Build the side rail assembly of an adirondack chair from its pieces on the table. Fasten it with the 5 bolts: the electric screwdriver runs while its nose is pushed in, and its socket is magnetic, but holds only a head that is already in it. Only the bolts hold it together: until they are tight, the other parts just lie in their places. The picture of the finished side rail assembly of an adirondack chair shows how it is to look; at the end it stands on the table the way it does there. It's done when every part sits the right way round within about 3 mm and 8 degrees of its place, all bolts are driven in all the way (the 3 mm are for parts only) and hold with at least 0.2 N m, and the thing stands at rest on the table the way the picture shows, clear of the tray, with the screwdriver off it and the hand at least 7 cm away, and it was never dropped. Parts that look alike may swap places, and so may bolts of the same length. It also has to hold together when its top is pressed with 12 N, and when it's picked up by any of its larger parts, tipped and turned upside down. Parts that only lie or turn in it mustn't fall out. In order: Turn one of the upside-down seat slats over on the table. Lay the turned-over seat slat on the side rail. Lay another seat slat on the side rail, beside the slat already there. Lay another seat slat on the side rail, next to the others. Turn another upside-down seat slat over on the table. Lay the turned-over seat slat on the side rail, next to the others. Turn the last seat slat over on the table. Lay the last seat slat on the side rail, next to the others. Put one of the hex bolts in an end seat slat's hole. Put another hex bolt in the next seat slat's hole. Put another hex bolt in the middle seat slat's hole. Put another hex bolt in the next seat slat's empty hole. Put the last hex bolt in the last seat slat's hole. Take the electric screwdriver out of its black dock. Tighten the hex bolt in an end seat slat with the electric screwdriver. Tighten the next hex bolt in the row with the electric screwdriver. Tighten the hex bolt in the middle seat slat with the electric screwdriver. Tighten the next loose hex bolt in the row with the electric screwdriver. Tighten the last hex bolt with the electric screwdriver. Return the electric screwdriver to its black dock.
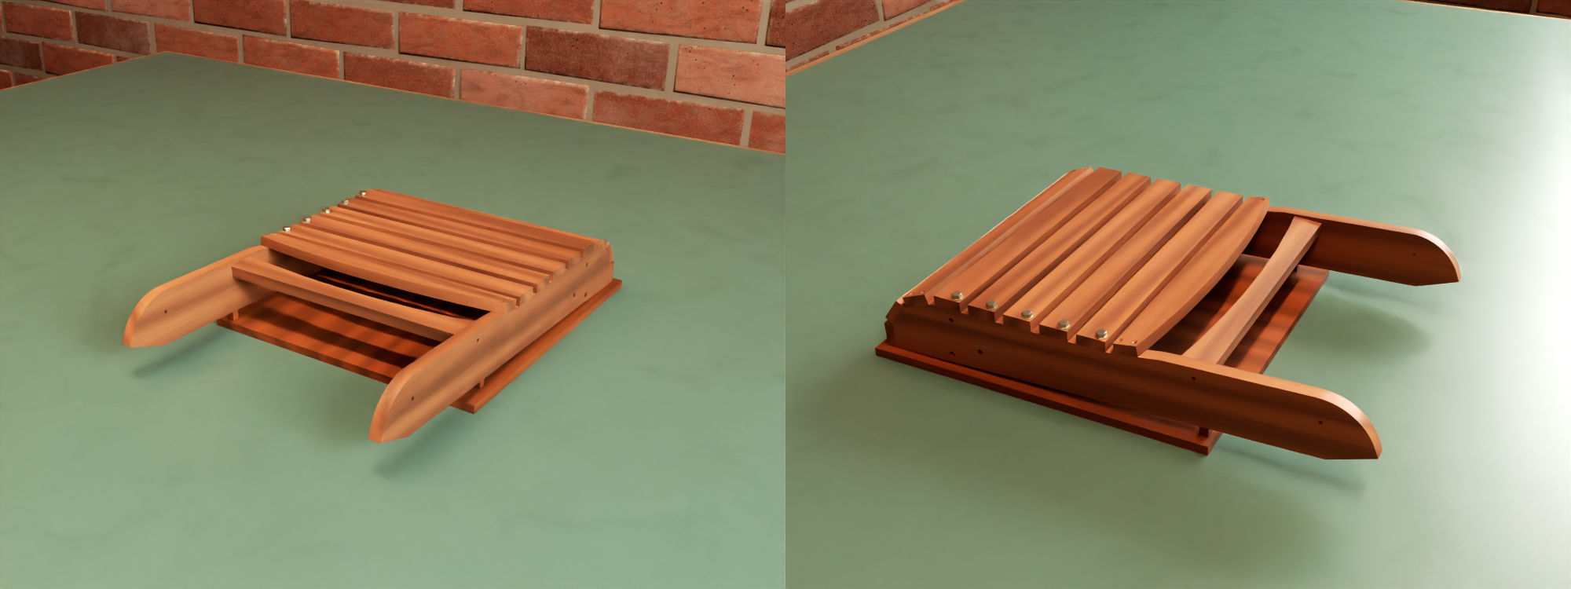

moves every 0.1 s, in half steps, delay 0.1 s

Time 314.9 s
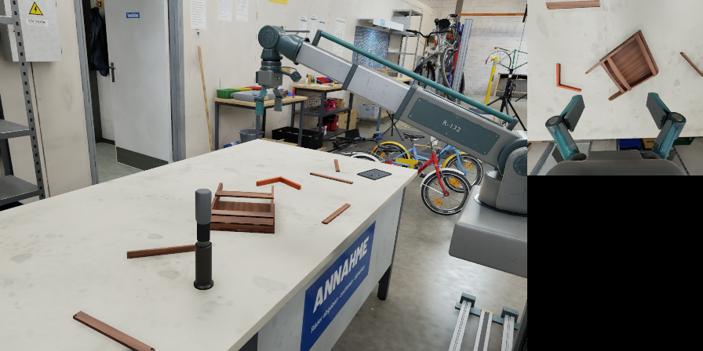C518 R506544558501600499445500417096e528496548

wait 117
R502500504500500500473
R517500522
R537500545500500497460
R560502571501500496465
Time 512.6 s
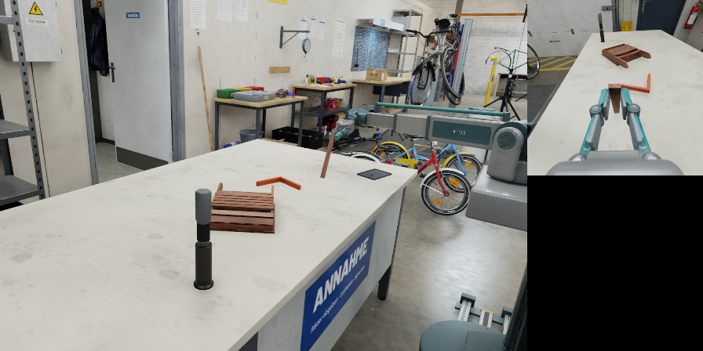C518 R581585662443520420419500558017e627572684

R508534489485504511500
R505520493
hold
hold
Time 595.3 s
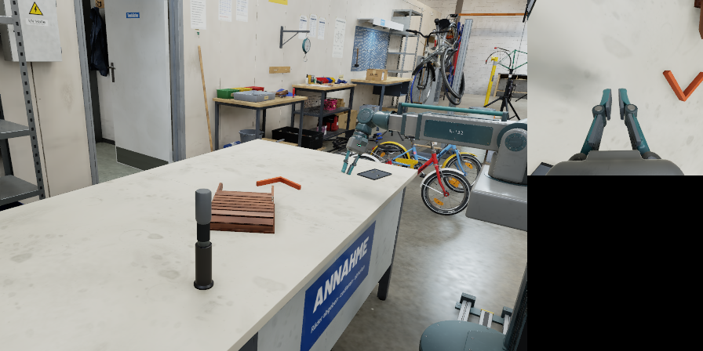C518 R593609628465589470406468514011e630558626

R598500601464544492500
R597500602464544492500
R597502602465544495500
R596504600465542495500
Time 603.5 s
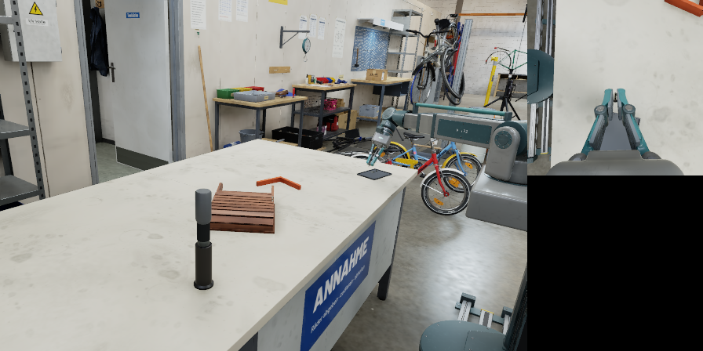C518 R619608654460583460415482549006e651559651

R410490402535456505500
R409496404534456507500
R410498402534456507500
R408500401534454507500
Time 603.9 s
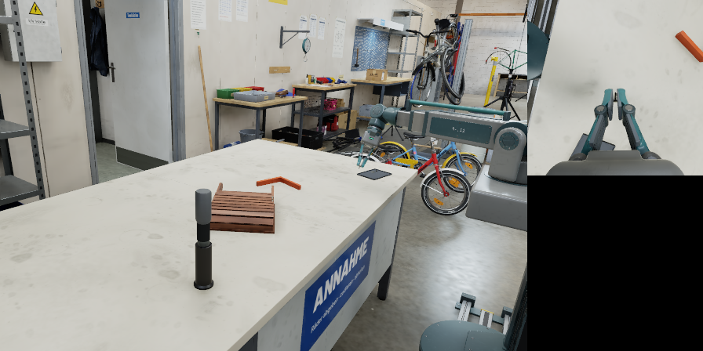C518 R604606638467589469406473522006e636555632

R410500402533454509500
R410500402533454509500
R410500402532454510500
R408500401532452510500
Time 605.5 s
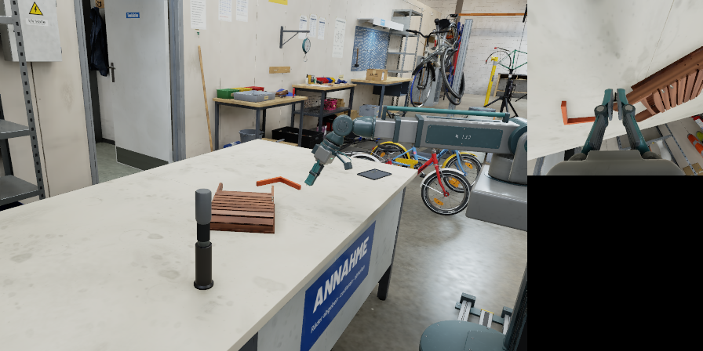C518 R543607573457590501456480412006e591556566

R408496401528454520500
R413498402526456518500
R416500404523458516500
R423506414520464514500
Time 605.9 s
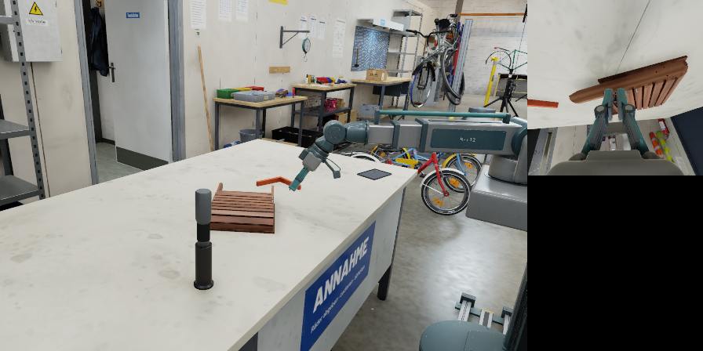C518 R528606557447585503482492402006e582558552

R435510430515474510500
R454518448509484509500
R473528469
R490530486
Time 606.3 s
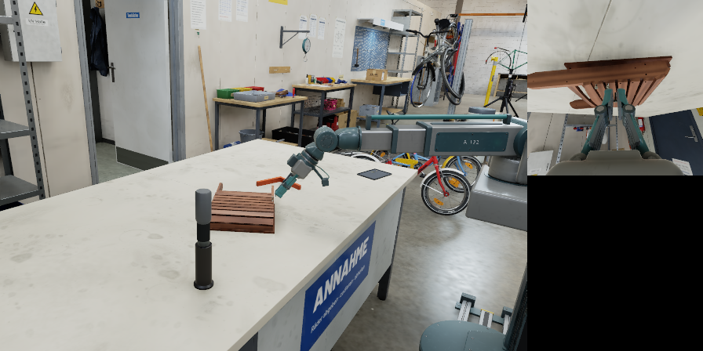C518 R517608546442582502496500400006e575562545

R498522496
hold
hold
hold
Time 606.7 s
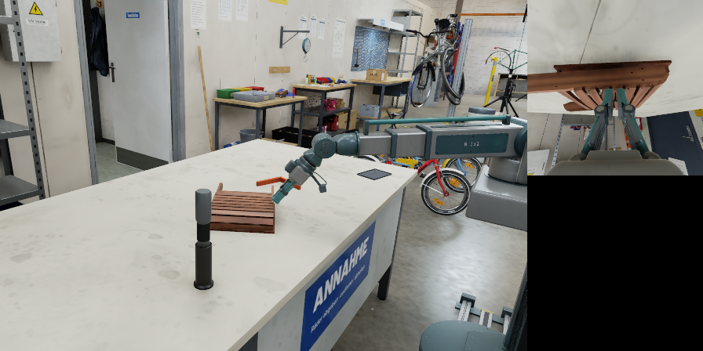C518 R517612545442581501497499400006e575565544

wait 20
R500502500503500500500
R498504499508502499500
R498506499510502500500
R498506499508502499500
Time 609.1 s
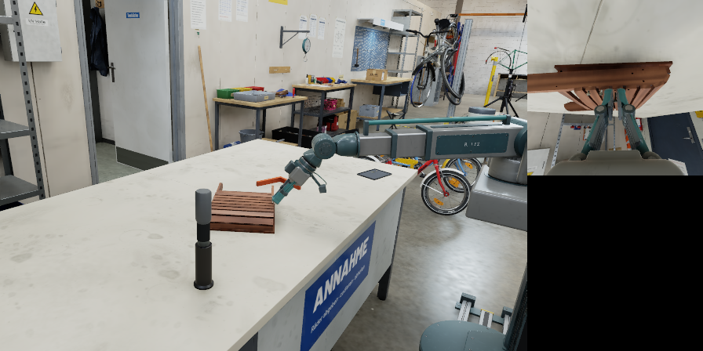C518 R517612545442581504497502400006e575565544

R500506500
R500506500
R500506500
hold
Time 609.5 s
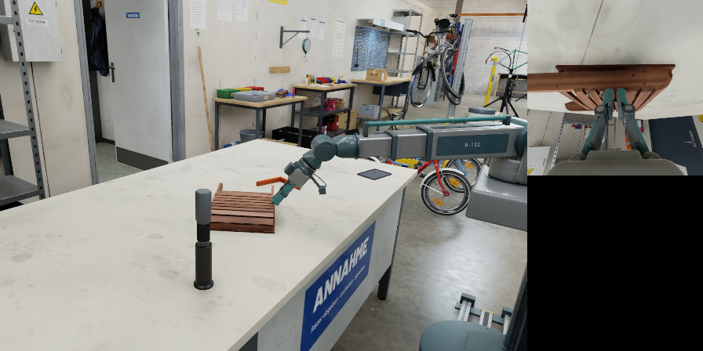C518 R517613545442582506496505400006e575566542

hold
R502500501
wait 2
R500500503
R499500502
hold
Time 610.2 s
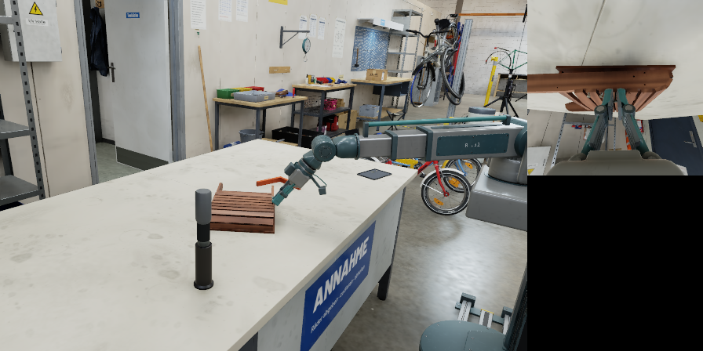C518 R517613545442582506496505400006e575566542

R498500499
R498502499
hold
R500504500
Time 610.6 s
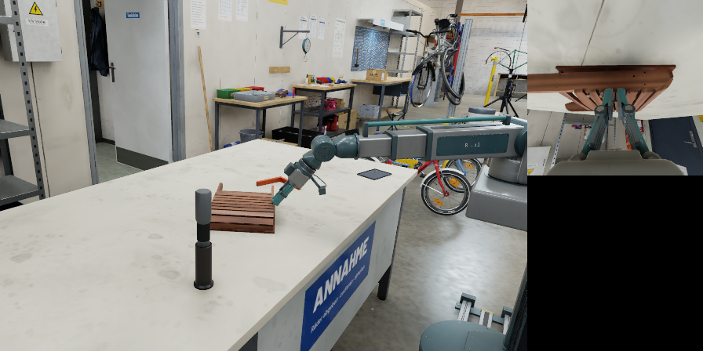C518 R517613545442582506496505400006e575566542

R500506500
R502506501
R500508500
hold
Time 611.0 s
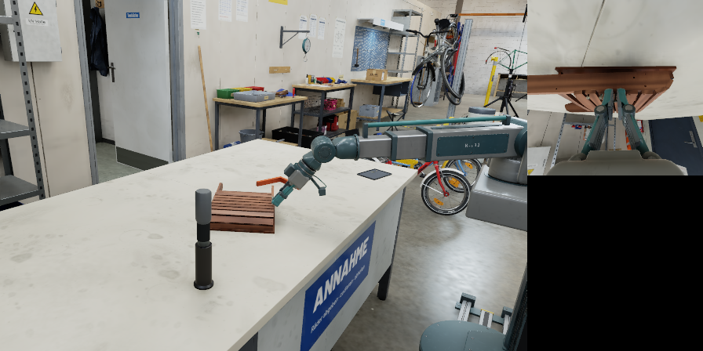C518 R517614545442582506496505400006e575567542

hold
R500502500
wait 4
R500500500500500500505
hold
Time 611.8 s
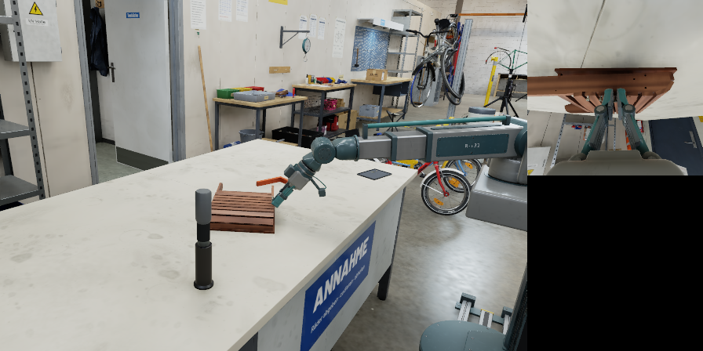C518 R517615545442582506496505400006e575567542

hold
hold
hold
hold
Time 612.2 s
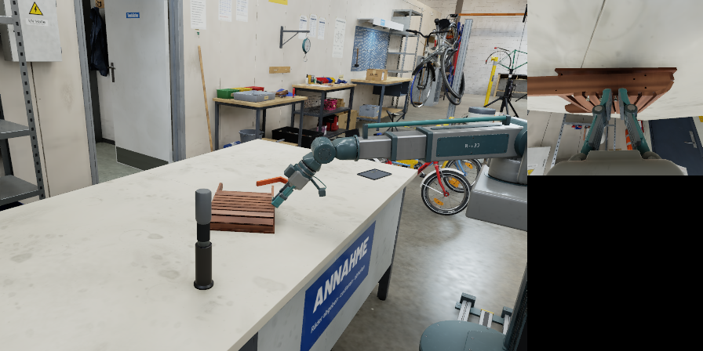C518 R517615545442581506496505400011e575567542

hold
hold
hold
hold
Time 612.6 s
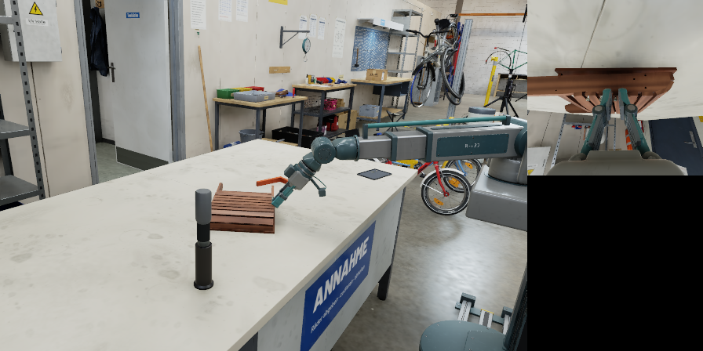C518 R517615545442582506496505400011e575567542

hold
hold
hold
hold
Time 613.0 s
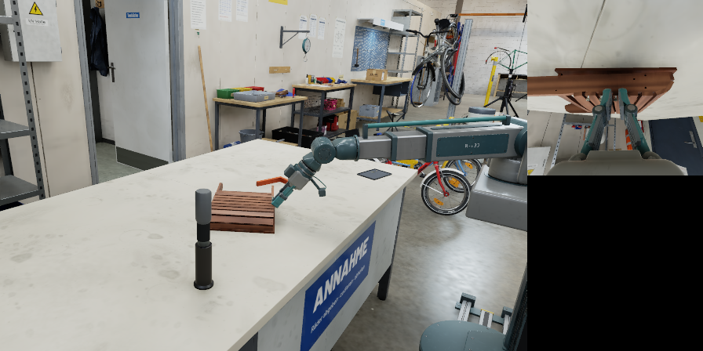C518 R517615545442582506496505400011e575567542

hold
hold
hold
hold
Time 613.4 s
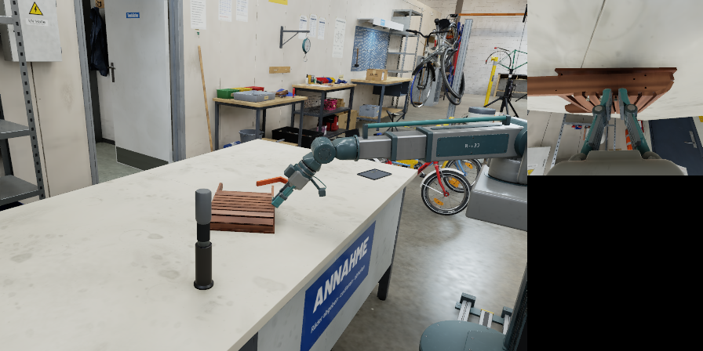C518 R517615545442582506496505400011e575567542

hold
hold
hold
hold
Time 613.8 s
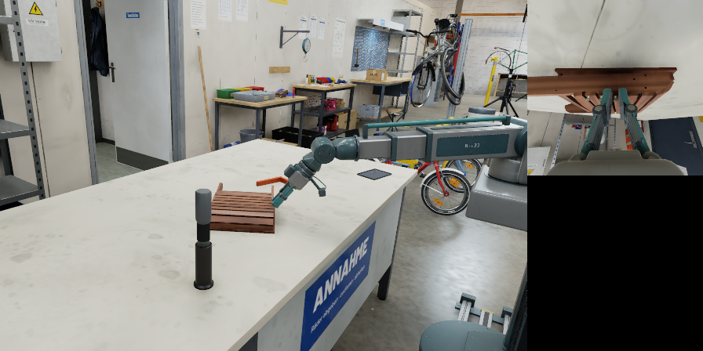C518 R517615545442582506496505400011e575567542

hold
hold
hold
hold
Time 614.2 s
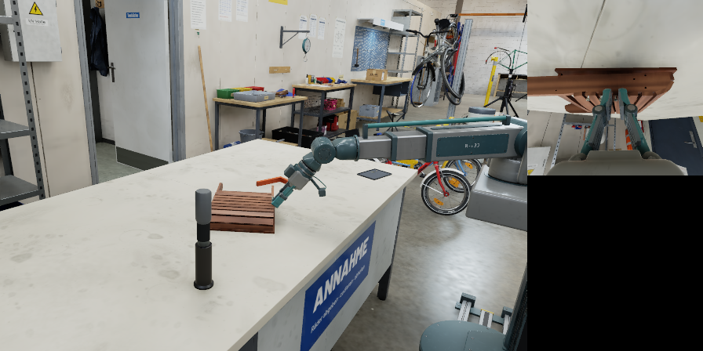C518 R517615545442582506496505400011e575567542

hold
hold
hold
hold
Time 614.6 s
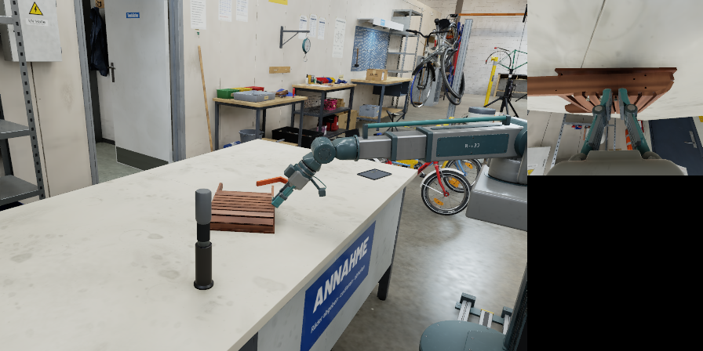C518 R517615545442582506496505400011e575567542

hold
hold
hold
hold
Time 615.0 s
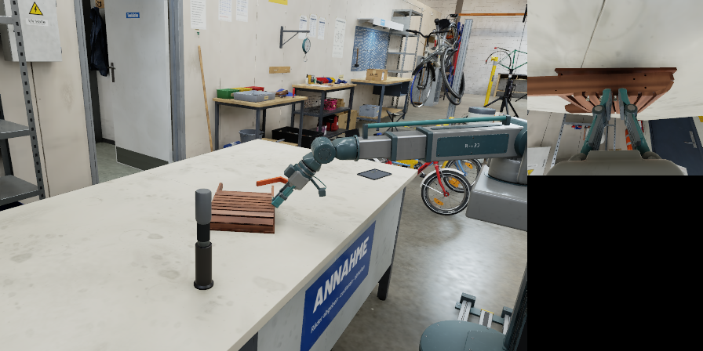C518 R517615545442582506496505400011e575567542

hold
hold
hold
hold
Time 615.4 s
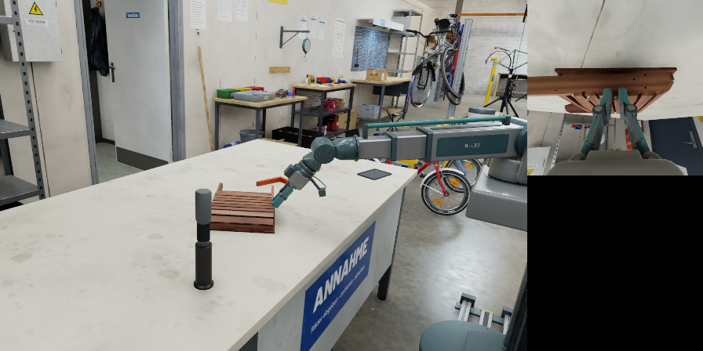C518 R517615545442582506496505400011e575567542

hold
hold
hold
hold
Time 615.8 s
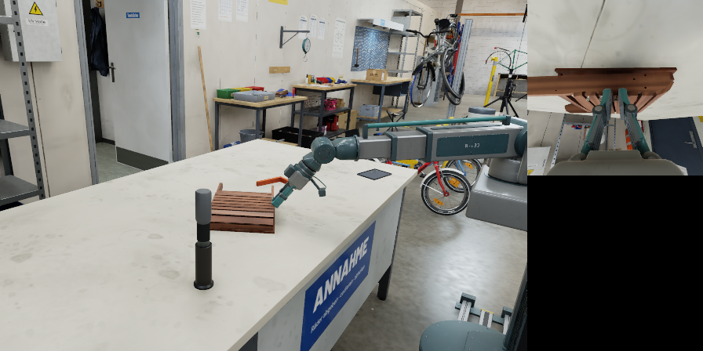C518 R517615545442582506496505400011e575567542

hold
hold
hold
hold
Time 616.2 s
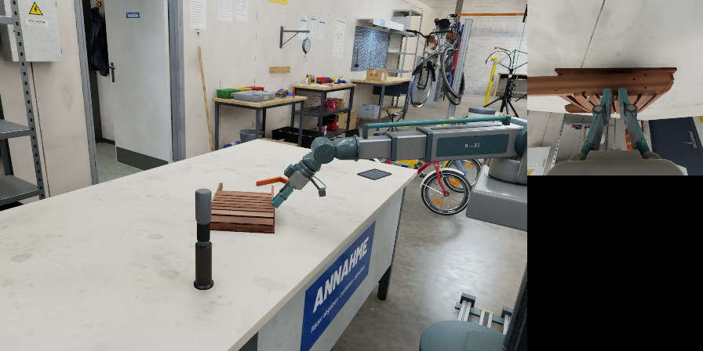C518 R517615545442582506496505400011e575567542

hold
hold
hold
hold
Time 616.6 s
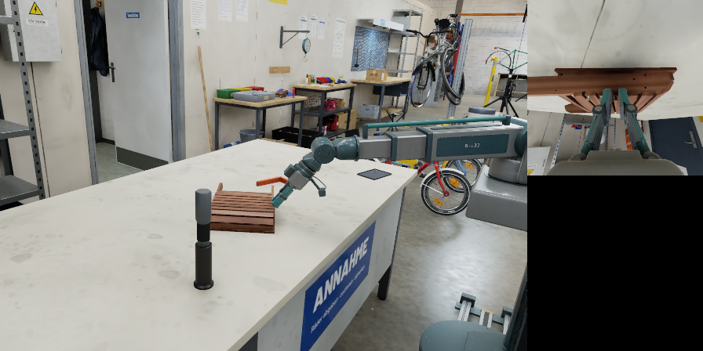C518 R517615545442582506496505400011e575567542

hold
hold
hold
hold
